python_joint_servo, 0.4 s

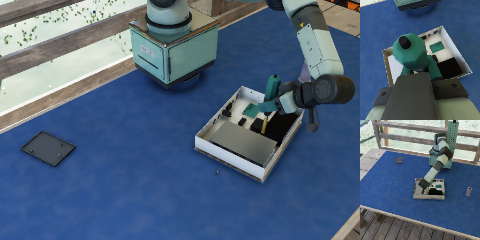R joints -23 76 -50 66 35 105 154, 450 -31 156, -75 0 -66, 0 100 0, 38. Camera 876 -760 830, -55 49 -68, 67 74 0
arm.servo_j([-0.402, 1.335, -0.865, 1.144, 0.614, 1.828, 2.685])
arm.gripper.move(0.038)

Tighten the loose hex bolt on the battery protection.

arm.servo_j([-0.500, 1.268, -0.901, 1.381, 0.608, 1.732, 2.608])
arm.gripper.move(0.028)
